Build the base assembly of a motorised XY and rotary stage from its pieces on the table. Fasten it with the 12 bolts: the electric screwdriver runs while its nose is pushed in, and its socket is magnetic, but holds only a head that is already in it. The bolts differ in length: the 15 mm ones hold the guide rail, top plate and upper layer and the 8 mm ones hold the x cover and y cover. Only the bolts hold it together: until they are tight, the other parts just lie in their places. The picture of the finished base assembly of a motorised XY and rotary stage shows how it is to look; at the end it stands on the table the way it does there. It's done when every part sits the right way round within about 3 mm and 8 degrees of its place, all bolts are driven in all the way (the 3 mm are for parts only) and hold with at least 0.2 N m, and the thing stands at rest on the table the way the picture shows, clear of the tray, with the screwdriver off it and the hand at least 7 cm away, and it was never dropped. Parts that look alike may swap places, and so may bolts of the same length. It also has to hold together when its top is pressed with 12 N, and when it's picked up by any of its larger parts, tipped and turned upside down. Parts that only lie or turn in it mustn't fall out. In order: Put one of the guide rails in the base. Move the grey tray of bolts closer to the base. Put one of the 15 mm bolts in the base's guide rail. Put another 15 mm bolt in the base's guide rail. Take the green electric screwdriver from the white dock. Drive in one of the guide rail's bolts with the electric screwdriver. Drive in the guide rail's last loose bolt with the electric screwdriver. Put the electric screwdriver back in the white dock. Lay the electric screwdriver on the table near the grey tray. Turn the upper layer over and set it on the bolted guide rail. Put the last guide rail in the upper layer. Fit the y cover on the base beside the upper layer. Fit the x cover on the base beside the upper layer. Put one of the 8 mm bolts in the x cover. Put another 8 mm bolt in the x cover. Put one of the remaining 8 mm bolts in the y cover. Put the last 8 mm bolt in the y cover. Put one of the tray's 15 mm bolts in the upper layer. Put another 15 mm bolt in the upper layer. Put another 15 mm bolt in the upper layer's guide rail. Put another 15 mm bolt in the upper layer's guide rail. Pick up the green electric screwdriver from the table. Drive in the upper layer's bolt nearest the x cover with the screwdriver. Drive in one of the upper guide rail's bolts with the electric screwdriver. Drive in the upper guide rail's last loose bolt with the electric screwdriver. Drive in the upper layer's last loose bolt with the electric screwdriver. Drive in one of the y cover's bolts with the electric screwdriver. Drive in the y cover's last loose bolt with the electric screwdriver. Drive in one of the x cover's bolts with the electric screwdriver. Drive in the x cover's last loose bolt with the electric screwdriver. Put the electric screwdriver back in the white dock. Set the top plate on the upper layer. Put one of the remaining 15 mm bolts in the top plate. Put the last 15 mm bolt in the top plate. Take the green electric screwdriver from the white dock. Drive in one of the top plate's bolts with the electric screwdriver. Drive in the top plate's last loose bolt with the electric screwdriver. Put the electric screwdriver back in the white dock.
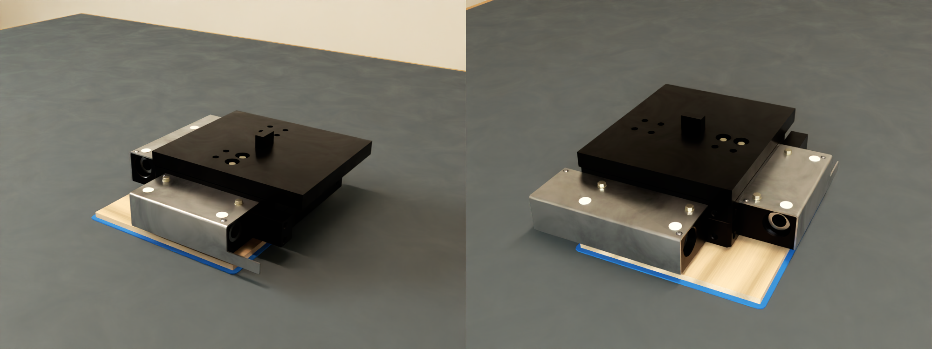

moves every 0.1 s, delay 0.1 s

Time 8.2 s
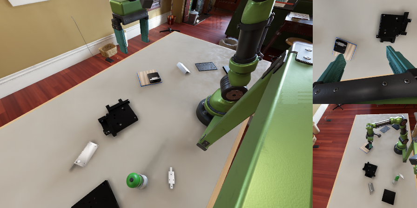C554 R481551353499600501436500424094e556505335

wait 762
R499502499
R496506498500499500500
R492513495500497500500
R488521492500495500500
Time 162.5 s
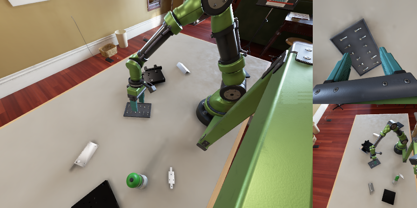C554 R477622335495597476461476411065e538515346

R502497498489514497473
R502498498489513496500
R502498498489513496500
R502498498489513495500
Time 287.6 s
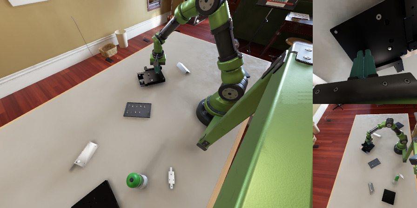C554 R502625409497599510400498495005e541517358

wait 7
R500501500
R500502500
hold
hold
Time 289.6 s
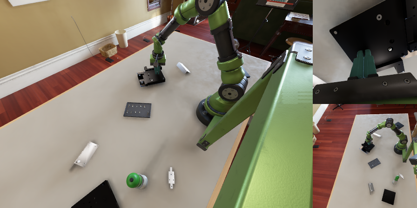C554 R502625409497599510400498496005e541518358

hold
hold
hold
hold
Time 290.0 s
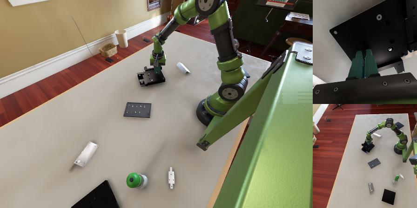C554 R502625409497599510400498496009e541518358

hold
hold
hold
hold
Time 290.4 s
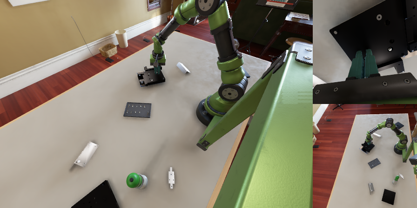C554 R502625409497599510400498496009e541518358

hold
hold
hold
hold
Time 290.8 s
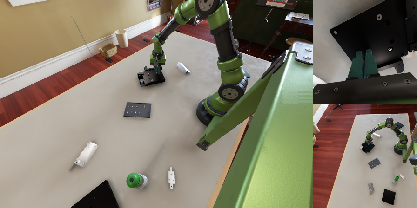C554 R502625409497599510400498496009e541518358

hold
hold
hold
hold
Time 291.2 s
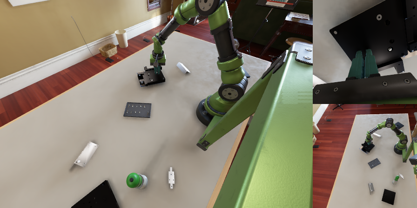C554 R502625409497599510400498496009e541518358

hold
hold
hold
hold
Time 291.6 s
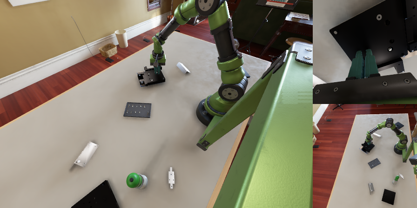C554 R502625409497599510400498496009e541518358

hold
hold
hold
hold
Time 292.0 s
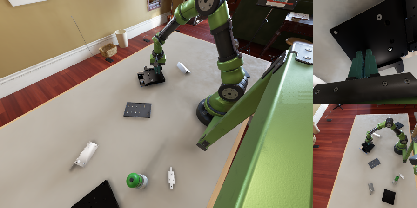C554 R502625409497599510400498496009e541518358

hold
hold
hold
hold
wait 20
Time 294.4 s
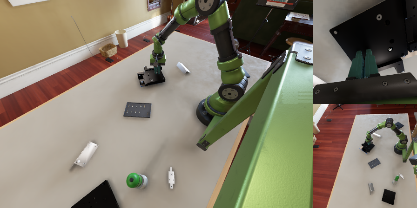C554 R502625409497599510400498496009e541518358

hold
hold
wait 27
R500498500
R500496500
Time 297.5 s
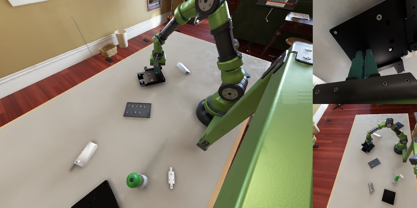C554 R502625409497599510400498496009e541518358

R500493500
R500490498
R499488492499500501500
R498488484497501501500
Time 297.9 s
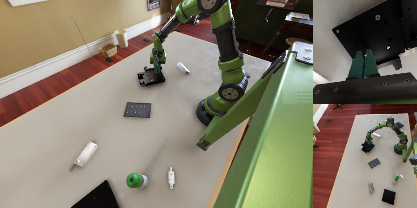C554 R502622409497599510400497496009e542516357

R497489473494501500500
R496489463492501501500
R495491456491502501500
R495492453490502501500
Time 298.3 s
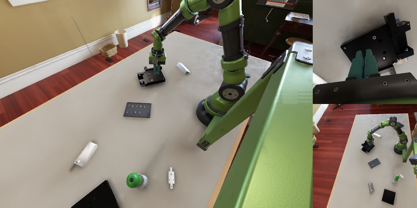C554 R501617395495600500400495498009e546513352

R496491452490501501500
R496490451490501501540
R495491451490502501540
R495491452489502501540
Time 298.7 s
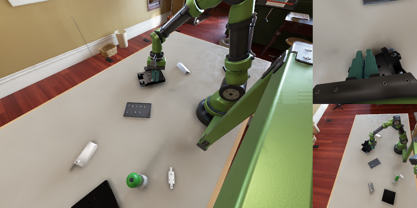C554 R499613374493599486400494501009e551509346

R496490453489502501540
R496490453490501501540
R495490452490501500532
R495490452490502500500
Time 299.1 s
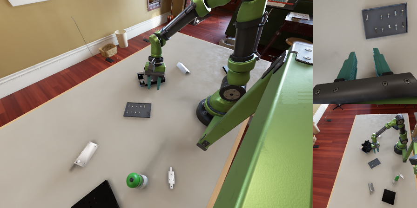C554 R497608353492595471400493504046e555506341

R495491451489502501500
R495491451489501501500
R496490452490501500500
R496490453490501501500
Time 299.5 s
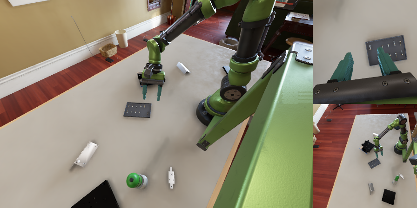C554 R495604331490590457401493508057e558505337

R496490453489502501500
R495490453489502500500
R495490452490501500500
R495489452490501500500
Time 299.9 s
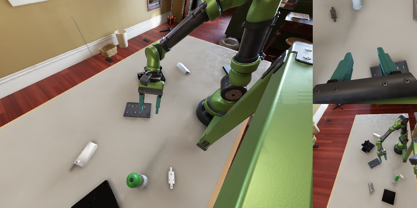C554 R493600310489582443401494511057e559504334

R496489452490501500500
R496489453490501501500
R496489454490502501500
R495489454489502500500
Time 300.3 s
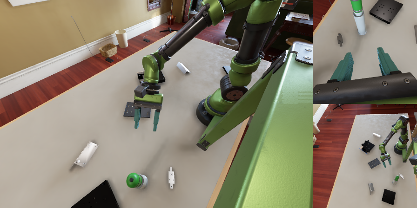C554 R491595288487572432401496514057e559504332

R495489453489501500500
R495489455490501500500
R496491460491501500500
R496493466492501501500
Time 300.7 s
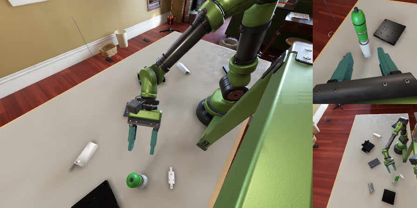C554 R489590268486561422401499516057e555505330

R497494476494500501500
R498496486497500500500
R499498494
hold
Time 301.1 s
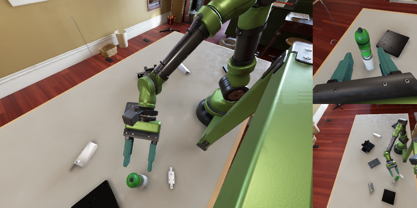C554 R488588259486555418401499516057e551507329

R500500500
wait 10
R500501498
R499503495
R498506491499500500500
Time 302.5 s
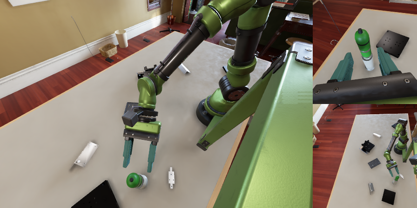C554 R488588258486555418401499517057e551507328

R498509487
R497510486
R497509487
R498507489
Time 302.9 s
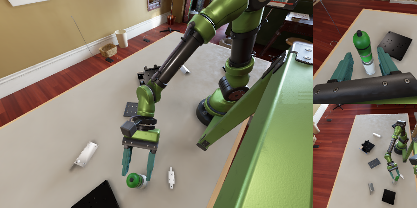C554 R487593253486555418401500517057e545509327

R499505492
R499504495
R499502497500500501460
R500501498500500501460
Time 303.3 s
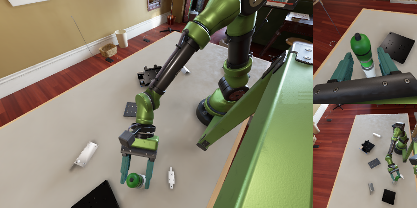C554 R486595250486555418401500517057e543510326

R500500499500500500460
R500500500
R500500501499500500460
R500500501499500500466
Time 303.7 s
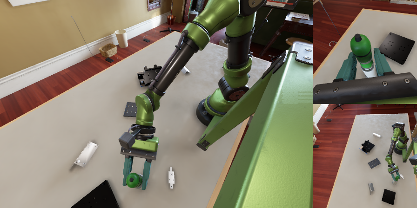C554 R486595249486555418401499516034e543510326

hold
hold
hold
R500500500501500500500
hold
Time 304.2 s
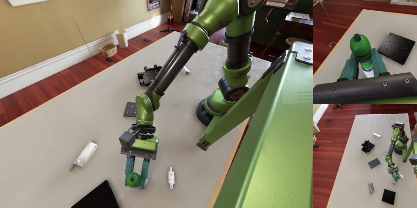C554 R486595249486554417401499516031e543510326

hold
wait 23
R500497501
R500492501
R500487500
